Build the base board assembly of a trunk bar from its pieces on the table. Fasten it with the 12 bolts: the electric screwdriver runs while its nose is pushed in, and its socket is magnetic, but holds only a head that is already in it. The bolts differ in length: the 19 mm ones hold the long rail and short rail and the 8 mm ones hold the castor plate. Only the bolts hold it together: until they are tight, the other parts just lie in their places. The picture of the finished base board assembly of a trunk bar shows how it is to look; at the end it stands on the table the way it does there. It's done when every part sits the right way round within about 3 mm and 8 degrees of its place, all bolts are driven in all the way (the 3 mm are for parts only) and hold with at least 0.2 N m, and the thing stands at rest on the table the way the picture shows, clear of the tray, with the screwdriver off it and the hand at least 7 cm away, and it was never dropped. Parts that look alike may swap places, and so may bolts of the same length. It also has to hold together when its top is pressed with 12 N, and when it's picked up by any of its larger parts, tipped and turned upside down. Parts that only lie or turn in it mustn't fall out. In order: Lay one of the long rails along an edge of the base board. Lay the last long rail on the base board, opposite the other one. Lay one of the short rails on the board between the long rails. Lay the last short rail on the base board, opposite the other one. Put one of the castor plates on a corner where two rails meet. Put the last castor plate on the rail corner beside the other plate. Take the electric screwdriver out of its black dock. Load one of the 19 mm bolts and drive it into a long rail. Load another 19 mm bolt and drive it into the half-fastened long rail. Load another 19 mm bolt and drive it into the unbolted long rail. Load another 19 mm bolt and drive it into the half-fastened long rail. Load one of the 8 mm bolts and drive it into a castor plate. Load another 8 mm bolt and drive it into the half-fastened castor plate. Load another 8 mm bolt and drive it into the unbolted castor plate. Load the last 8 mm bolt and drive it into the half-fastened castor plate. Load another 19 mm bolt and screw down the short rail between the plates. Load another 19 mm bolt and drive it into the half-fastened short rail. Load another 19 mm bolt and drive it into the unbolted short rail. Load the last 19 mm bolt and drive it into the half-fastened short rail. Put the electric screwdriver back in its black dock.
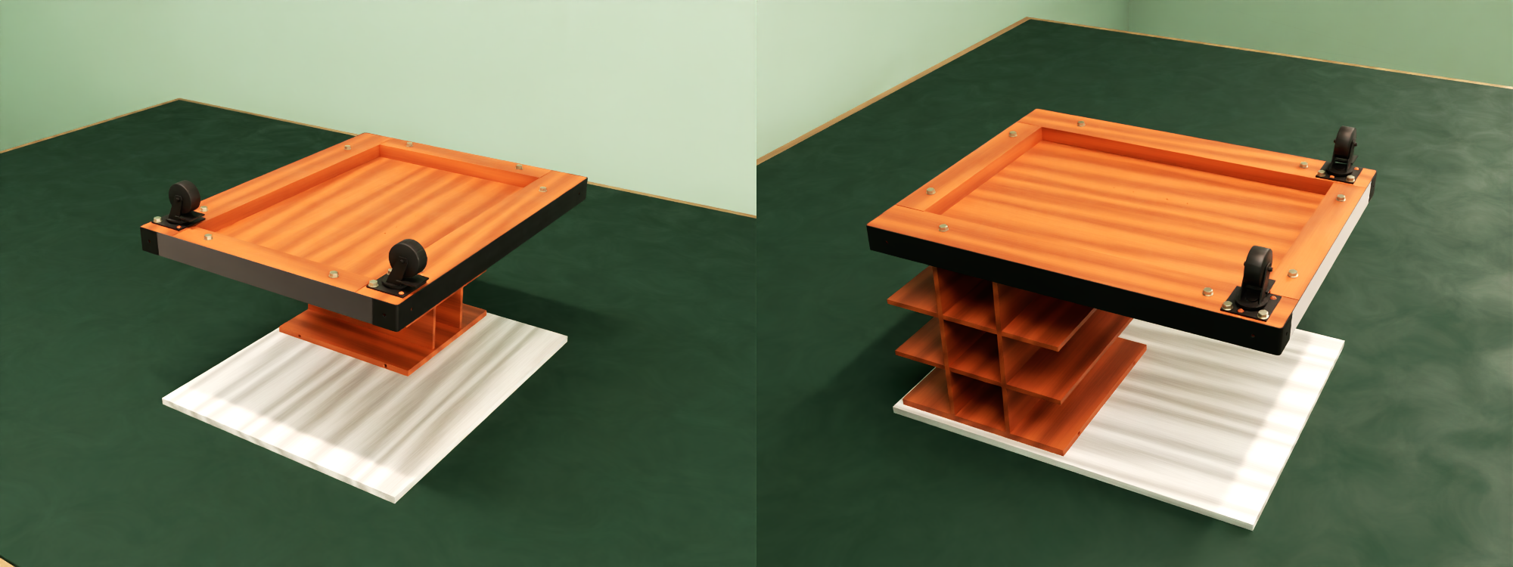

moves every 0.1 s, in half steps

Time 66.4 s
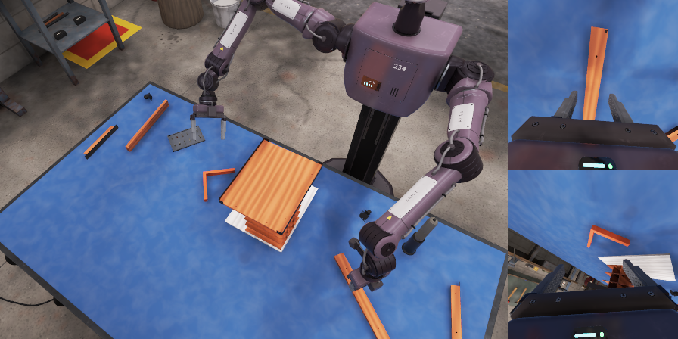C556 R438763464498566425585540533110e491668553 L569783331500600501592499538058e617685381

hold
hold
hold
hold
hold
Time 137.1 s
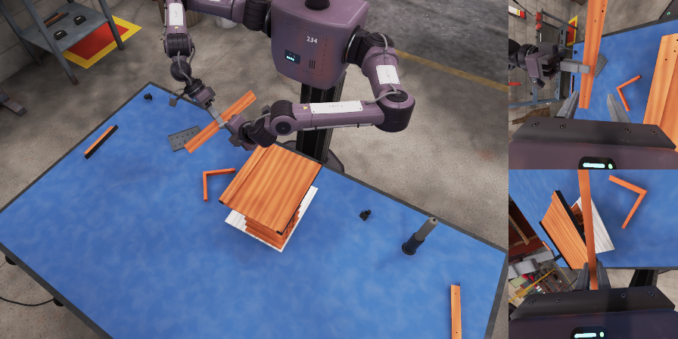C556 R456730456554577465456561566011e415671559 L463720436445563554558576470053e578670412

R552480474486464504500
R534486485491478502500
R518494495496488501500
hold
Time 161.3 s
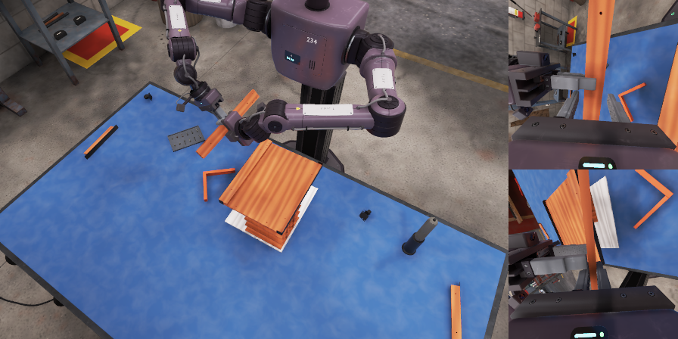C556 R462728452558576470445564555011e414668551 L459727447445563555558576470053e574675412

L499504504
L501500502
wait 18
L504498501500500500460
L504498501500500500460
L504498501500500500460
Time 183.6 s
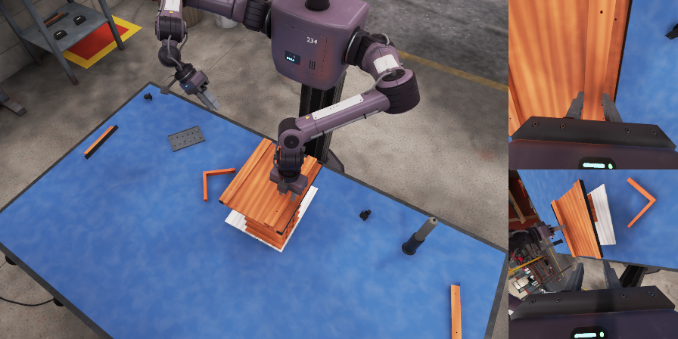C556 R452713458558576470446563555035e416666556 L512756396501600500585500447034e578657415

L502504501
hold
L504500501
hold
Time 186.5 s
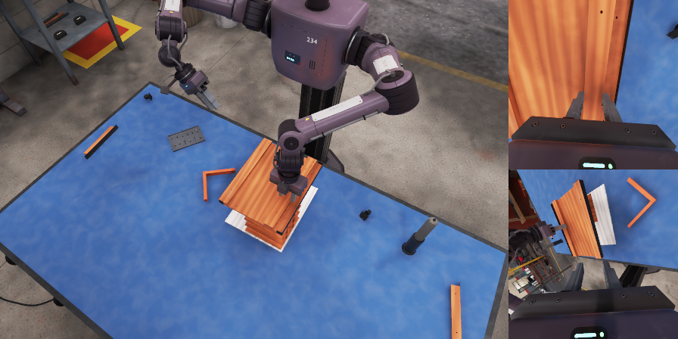C556 R452713458558576470446564555035e416666556 L512757396501600500585500447034e578658415

L512496495499500502500
L509498497
L508498500
hold
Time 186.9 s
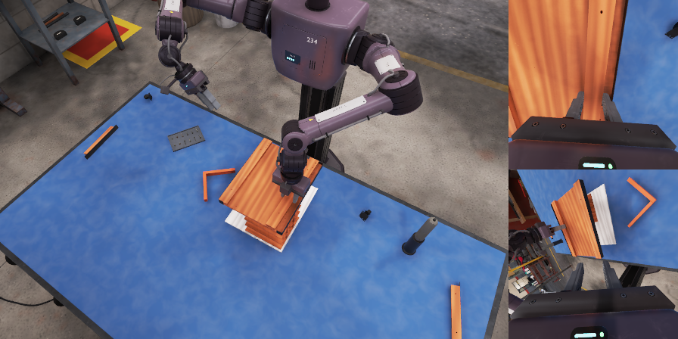C556 R452713458558576470446564555035e416666556 L514756395500600500585500447034e580658415

L505498504
L505498504
L508498502
L508498500500498500500
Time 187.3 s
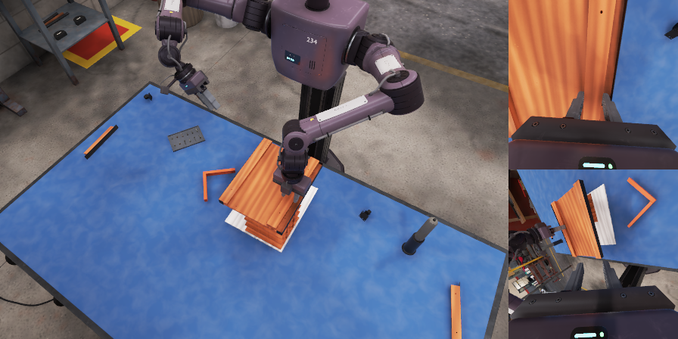C556 R452713458558576470446564555035e416666556 L514756395499600500585500448034e581657415

L509500498
L511500499501498498500
L511498497
L514498496
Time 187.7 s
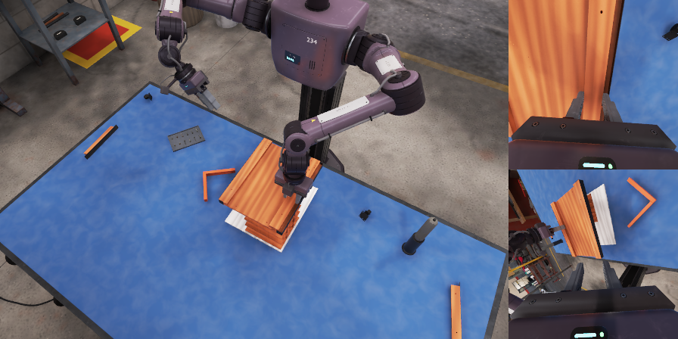C556 R452713458558576470446564555035e416666556 L516756394500600500586500449034e582658415

L514498494500500500500
L512500495
L509500497499500498500
L509502497497500495500
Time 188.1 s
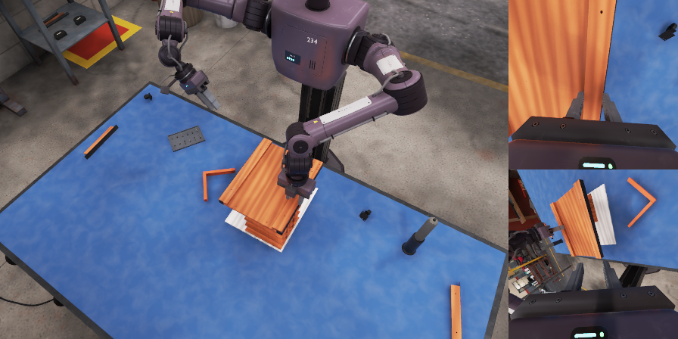C556 R453713458558576470446563555035e416666556 L518757393501600499586498449034e583658415

L504502499496500493500
L502502501495500490500
L504502501493500489500e463492506
L504502499493500489500
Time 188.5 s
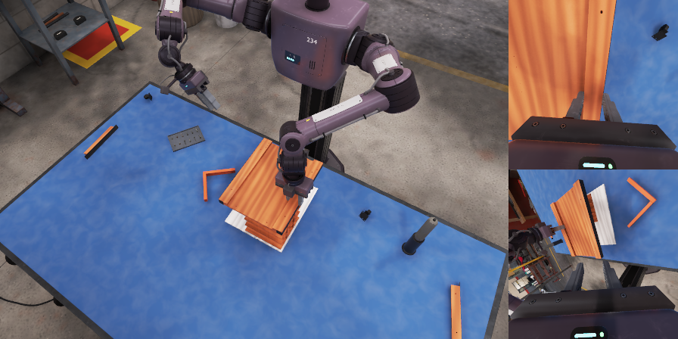C556 R452713458558576470446564555035e416666556 L518758393509600495586490450034e578657416

hold
L504500499499500498500
hold
hold
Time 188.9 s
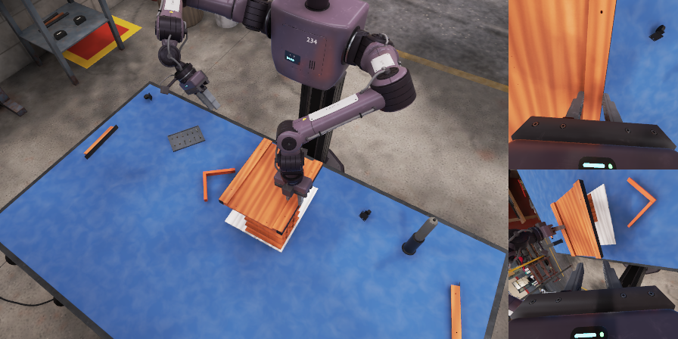C556 R452713458558576470446564555035e416666556 L518757393511599494586488450034e576656416

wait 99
L504500499498500499514
L504500499498500499511
L504500499500500500500
hold
R502500501
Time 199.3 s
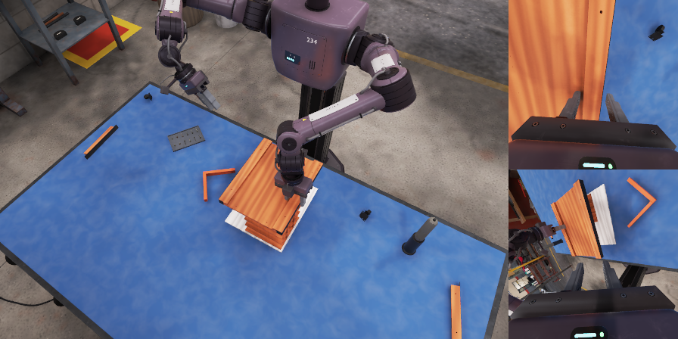C556 R452713457558576470446564555035e416666556 L518758392511599494586488450047e576656416

R494504505 L501496502
R485510508501502502500 L501490502
R471522512502502507500 L501480502
R453536517503504509500 L501470502
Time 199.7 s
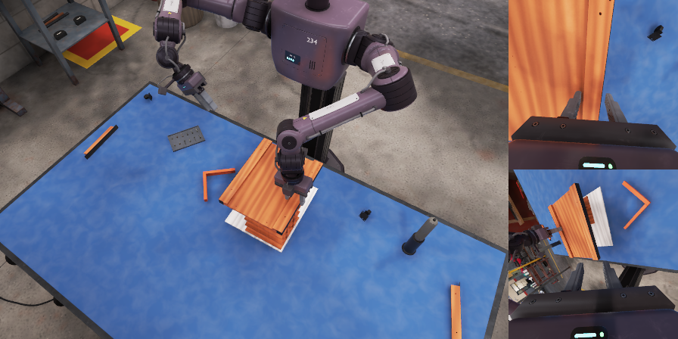C556 R449716459556577470445562556035e416666557 L518756392511599494586488450045e576655416

R440548519505504510500 L502464501
R432554523505506512503e500500500 L501460502
R429558522505506512500 L501454502
R427558520505506512506 L502452501
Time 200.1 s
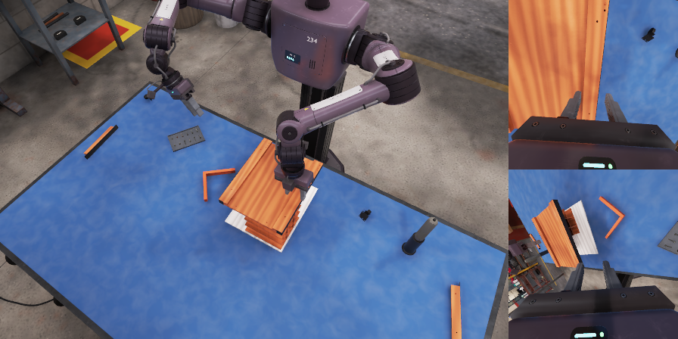C556 R433728463549582471442555560038e415667559 L518747392511599494586488450045e577651418

R428562518506506514500 L504458501
R430562518506506514500 L504462499
R434564518505504512500 L504474499
R435566516505504512500 L502484501
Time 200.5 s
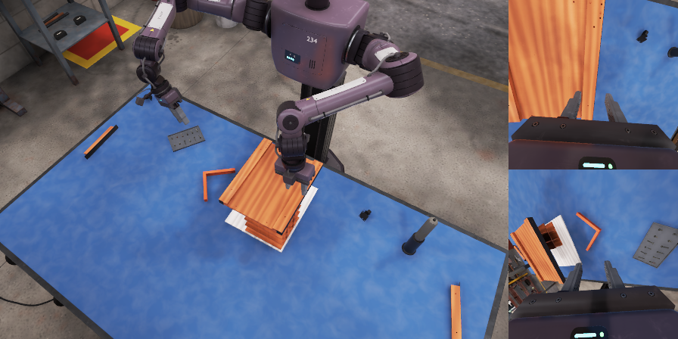C556 R419740467541587472440548564041e415670557 L518739392511599494586488450045e578647419

R437568516505506512500 L501492502
R438568517505506512500
R440570518505504512500 L504498501
R440568518503504511500
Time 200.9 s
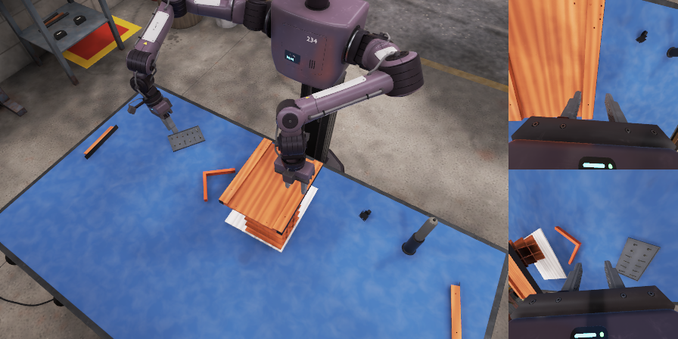C556 R403758471532591475439540568041e414673554 L518738392511599494586488450045e578647420

R441570516503506511500
R442570514503506511500
R448564514503504511500e497532470
R454556513503504509500
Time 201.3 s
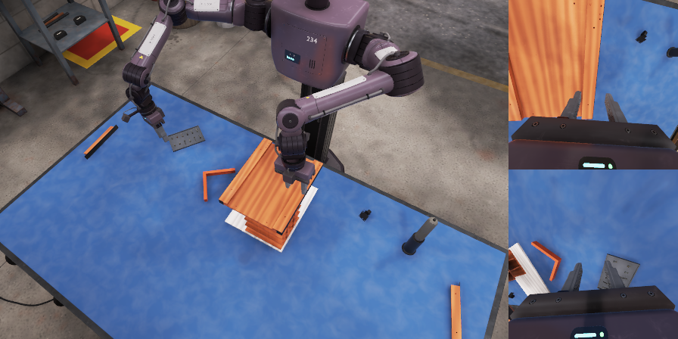C556 R390773474524594476438534571041e413678549 L518738392511599494586488450045e578646420

R467542511502502507500
R481524507500502506500
R493510504501502504500
hold
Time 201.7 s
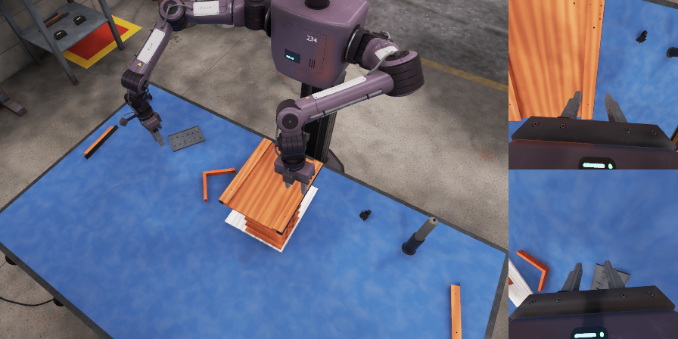C556 R384780476520595477438530573041e413681546 L518738392511599494586488450045e578646419

hold
hold
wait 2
B500497501
B499488505
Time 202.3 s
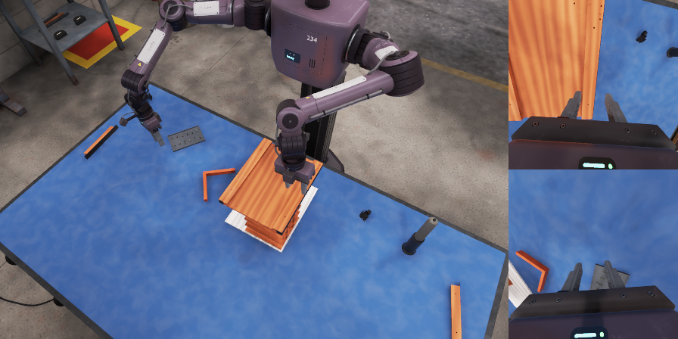C556 R384780476520595478438530573041e413681546 L518738392511599494586488450045e578646420

B498476510
B498465514
B498456517
B498450520
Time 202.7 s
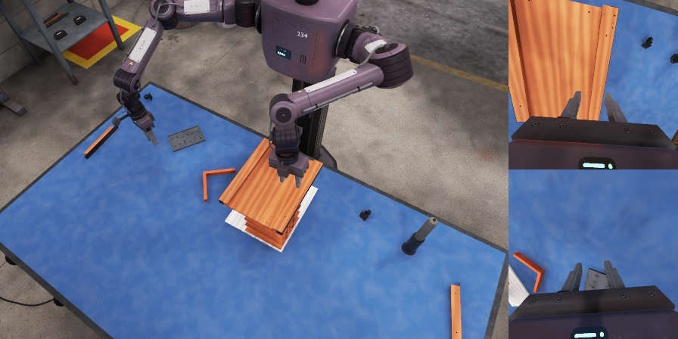C556 R375780477520595478435530570041e401681549 L513738400511599494588488453045e571646429

B498448521
B497449521
B497453519
B498461516
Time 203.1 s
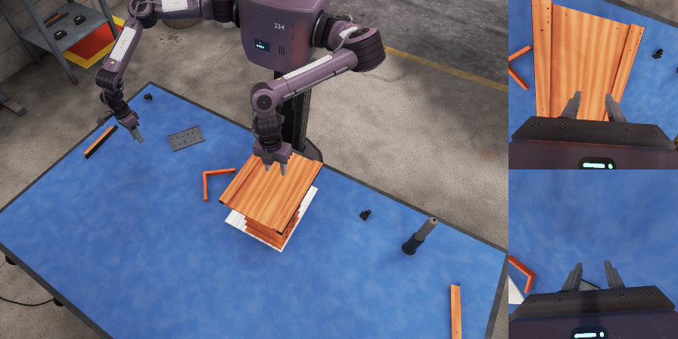C556 R360781480522595480431530566041e381681553 L501738411512599495590487459045e559646444

B499471512
B499483507
B500492503
B499492504
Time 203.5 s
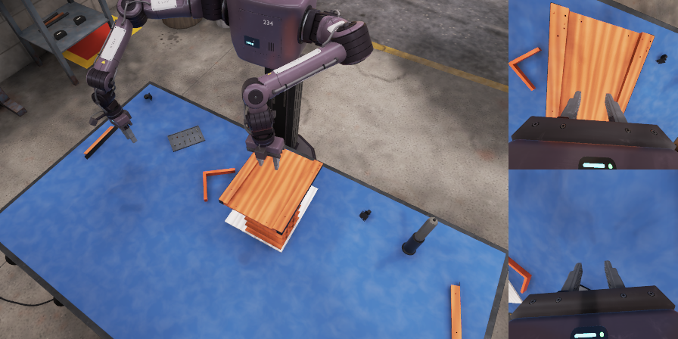C556 R354781480523595480430530564041e373681554 L497738415512599495591487461045e554646449

B496482508
B494469513
B492458516
B491451519
